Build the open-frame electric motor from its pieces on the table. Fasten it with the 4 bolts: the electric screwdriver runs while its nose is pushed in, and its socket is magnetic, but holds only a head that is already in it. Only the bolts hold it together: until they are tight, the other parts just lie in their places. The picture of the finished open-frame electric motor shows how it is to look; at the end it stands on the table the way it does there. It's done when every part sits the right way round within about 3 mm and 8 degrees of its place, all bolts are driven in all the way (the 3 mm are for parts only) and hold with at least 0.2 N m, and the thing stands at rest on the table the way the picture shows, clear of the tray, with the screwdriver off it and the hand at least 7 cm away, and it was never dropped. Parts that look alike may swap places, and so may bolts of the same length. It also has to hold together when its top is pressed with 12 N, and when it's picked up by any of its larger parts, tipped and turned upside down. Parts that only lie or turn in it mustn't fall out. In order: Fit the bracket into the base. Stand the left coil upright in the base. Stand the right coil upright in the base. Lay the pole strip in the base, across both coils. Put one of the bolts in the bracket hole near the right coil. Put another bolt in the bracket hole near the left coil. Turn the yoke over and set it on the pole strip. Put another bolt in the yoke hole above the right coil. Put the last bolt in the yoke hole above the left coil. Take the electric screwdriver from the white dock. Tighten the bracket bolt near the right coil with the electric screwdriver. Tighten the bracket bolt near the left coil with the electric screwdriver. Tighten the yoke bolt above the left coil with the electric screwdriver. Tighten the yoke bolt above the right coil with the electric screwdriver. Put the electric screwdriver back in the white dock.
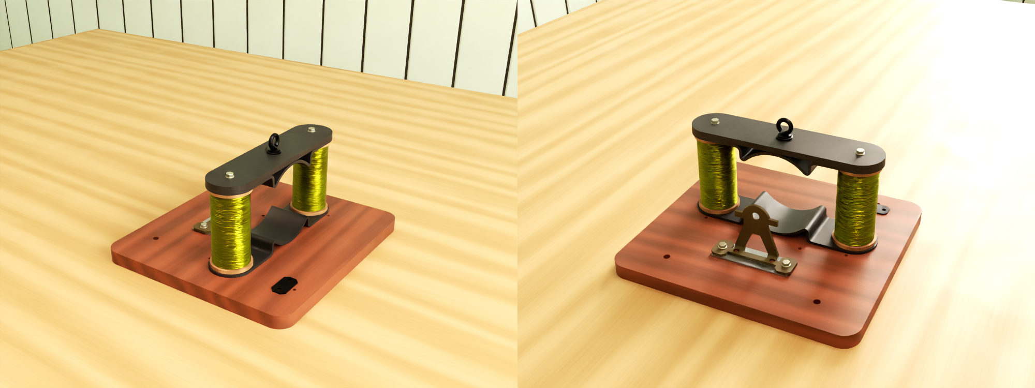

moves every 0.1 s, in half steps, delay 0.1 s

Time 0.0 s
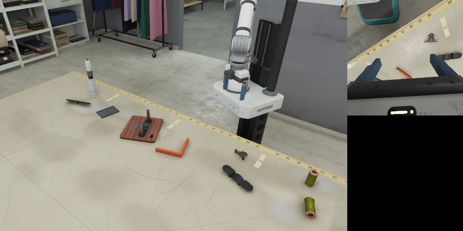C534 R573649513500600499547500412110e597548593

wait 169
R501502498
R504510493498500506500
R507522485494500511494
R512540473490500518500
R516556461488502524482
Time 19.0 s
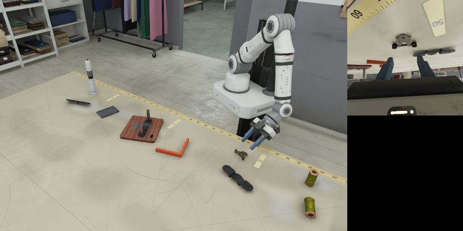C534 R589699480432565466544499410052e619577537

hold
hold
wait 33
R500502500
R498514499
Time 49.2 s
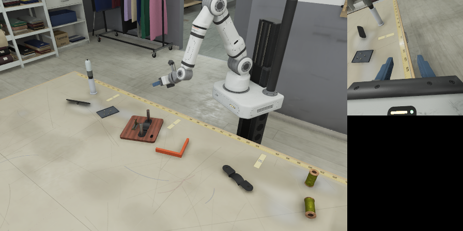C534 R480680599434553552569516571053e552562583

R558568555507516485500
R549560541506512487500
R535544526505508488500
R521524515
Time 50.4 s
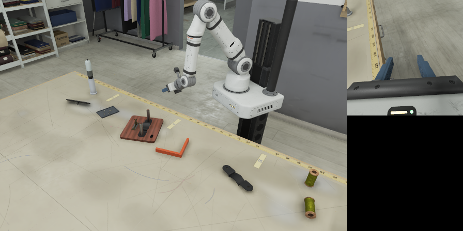C534 R493696611447558562577504563053e541570582

R501500480500496500500 B502500521
R502500473500494500500 B502500530
R503500468500492500500 B502501537
R503498468500492500500 B502501544
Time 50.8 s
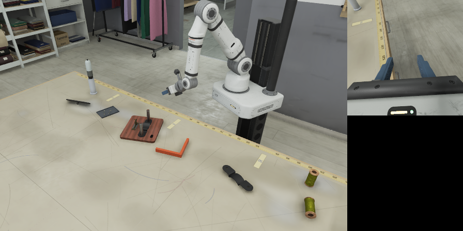C534 R493696601442558558572504569053e542570577

R503500468500492500500 B503502551
R504500470500494500500 B504502559
R507500469500494500500 B504503566
R510500469500492500500 B505503573
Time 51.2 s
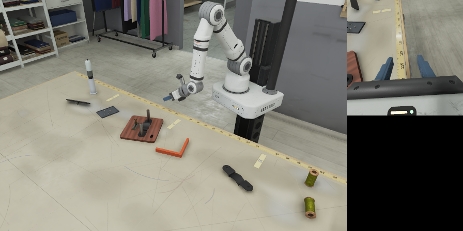C534 R495696582434558548561504579053e547570567

R510500472500492500500 B505505578
R510500475500494500500 B505506582
R510500475500494500500 B506507590
R513500477 B506508594
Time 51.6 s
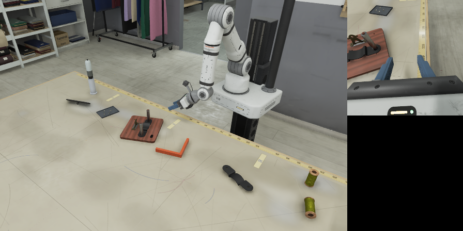C534 R502696557425557532542504591053e556570554

R514500480500496500500 B508511594
R511502483 B506511594
R509498495498498499500 B506512597
R511498496 B507517594
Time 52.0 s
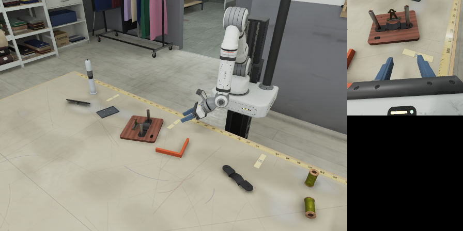C534 R518696529419558511517504599053e571570540

R512502489 B506517595
R506500499 B504517598
R507496504500500500500 B508523593
R511502493 B509525590
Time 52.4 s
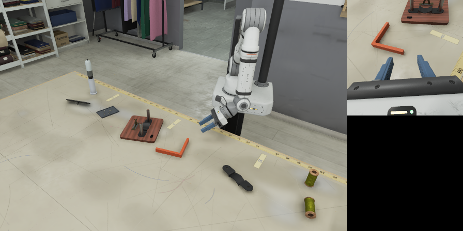C534 R542695506419558489490505599053e588570531

R500502500 B506521591
R495496509 B509526594
R511502496 B513530589
R509504495502502501500 B511524586
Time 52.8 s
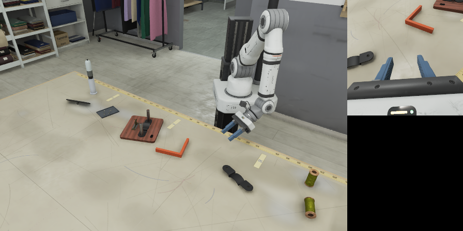C534 R571696489425558469464503593053e609570526

R484496510 B512527587
R496500502500502500500 B513532580
R505504497 B509528581
R485494509498502499500 B509531579
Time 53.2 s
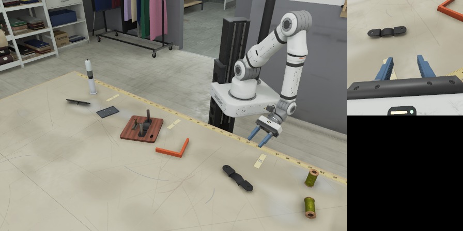C534 R601696480435558451442503581053e628570525

R496500502500502500500 B510536572
B508533576
R492496506 B508535579
R505500504500502500500 B509539571
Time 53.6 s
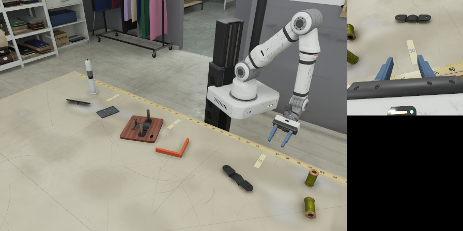C534 R624695479447558439427504568053e644570529

R509504502 B506537570
R487498503 B505538566
R489498501500504500500 B506543556
R496502499500506500500 B503542553
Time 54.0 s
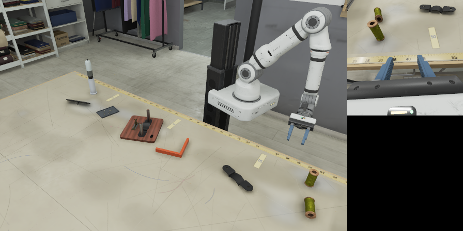C534 R649696481459558430415504553053e658570534

R478498498 B503543551
R484500497500504500500 B504546541
R495504496500506503500 B501546539
R483498496 B500546535
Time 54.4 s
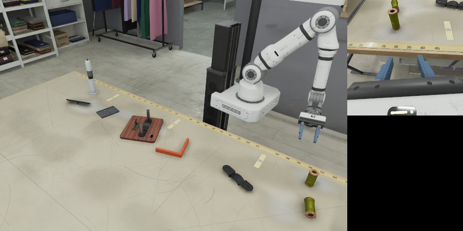C534 R664696485466558426410503543053e667570538

R484498494500504500500 B501549525
R488502493500506500500 B499549520
R479500491501506498500 B498549514
R479500491500506500500 B498551508
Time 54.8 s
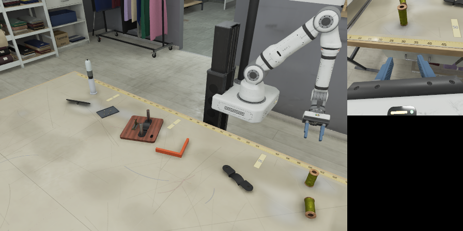C534 R669696487469558424408503540053e671570541

R484498494 B497551508
R490498497500504500500
R491500498
hold
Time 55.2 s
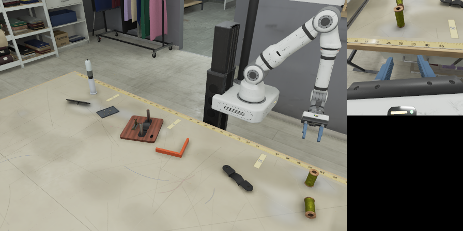C534 R667696486467558425409503542053e670570540

R498500499
hold
hold
hold
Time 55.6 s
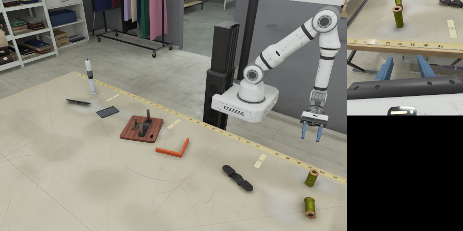C534 R666696486467558425409503542053e670570540

hold
hold
R497498500
R500500500 B500500500
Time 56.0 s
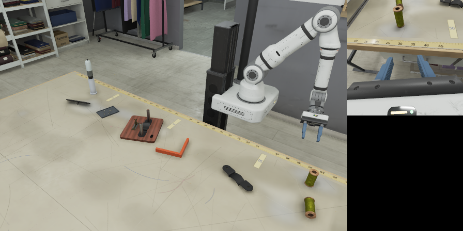C534 R666696486468558425409503542053e670570540

hold
hold
hold
hold
hold
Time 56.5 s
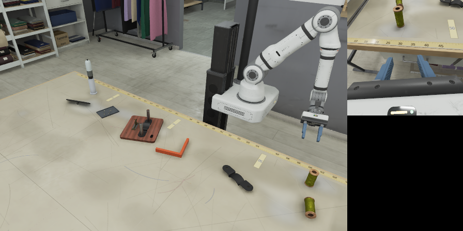C534 R666696486468558425409503542053e670570540

hold
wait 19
R496498492
R491496480503498500500
R482494459506496499500
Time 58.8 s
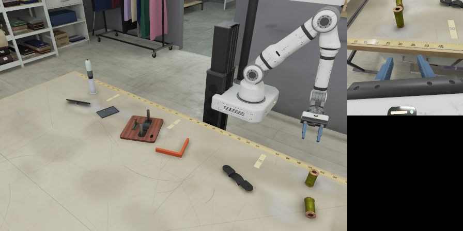C534 R666696485468558425409503542053e670570539

R473492439507494498500
R467490424508492496500
R465488417510492498500
R463488415510492498500
